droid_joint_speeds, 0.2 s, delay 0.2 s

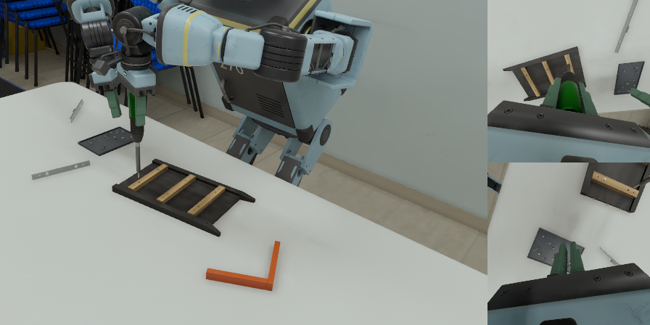R joints 164 39 -147 124 -60 38 104, 429 -183 868, 0 28 -96, 77 61 18, 8. L joints 133 13 -92 84 102 -92 51, 529 17 957, 0 0 -100, -34 -94 0, 31. Torso joints 349. Base. Camera 1222 830 1461, -70 -51 -50, -62 78 8

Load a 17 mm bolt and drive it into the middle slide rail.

[-0.31, 0.05, 0.07, 0.01, -0.70, 0.45, 1.70, 0.92, 0.00, 0.00, 0.00, -0.01, 0.00, -0.01, 0.00, 1.00, -0.003, 0.000, 0.000, 0.00]
